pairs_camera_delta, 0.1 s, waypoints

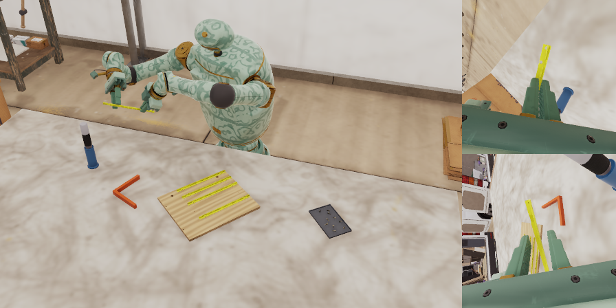R -470 -206 1862, 16 92 -36, -57 38 73, 26. L -371 -192 1918, -57 44 70, 19 89 -41, 3. Base. Camera 1240, 0 -79 -61

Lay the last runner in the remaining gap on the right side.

R: position x=+0 y=+0 z=+0 rotation rx=+0.1 ry=+0.0 rz=+0.1 | L: position x=+0 y=+0 z=+0 rotation rx=+0.1 ry=+0.0 rz=-0.1 grip=+1
